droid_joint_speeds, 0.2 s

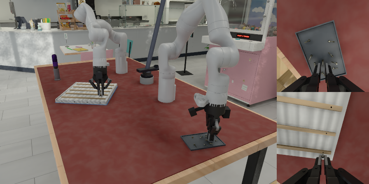R joints 31 64 -55 73 57 61 154, 410 195 66, 7 14 -99, -90 43 -1, 6. L joints -86 41 -11 107 14 33 98, 146 763 34, 0 0 -100, -52 -85 0, 10. Camera 730 1251 489, -44 -82 -36, -88 47 0

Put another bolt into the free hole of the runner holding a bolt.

[0.00, 0.01, 0.01, 0.00, 0.01, -0.01, 0.00, 1.00, 0.01, 0.03, 0.01, 0.01, 0.01, -0.04, -0.01, 0.88]
